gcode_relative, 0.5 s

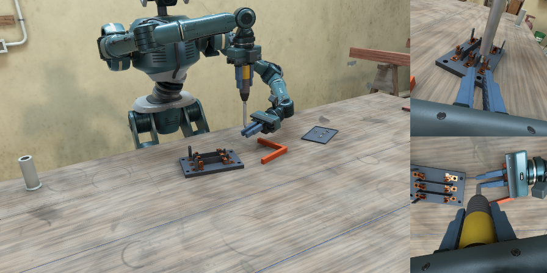R 454 123 256, -1 0 -100, -18 98 0, 35. L 449 131 71, 17 -96 -22, -99 -17 0, 13. Base. Camera 1364 -434 529, -84 37 -40, 43 90 -6

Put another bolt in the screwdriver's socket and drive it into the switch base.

T1 G91 G1 X5.7 Y-43.7 Z-8.3 A0.0 B0.0 C0.0 S20.2
T2 G91 G1 X-3.2 Y43.1 Z14.4 A3.9 B9.3 C2.8 S12.6
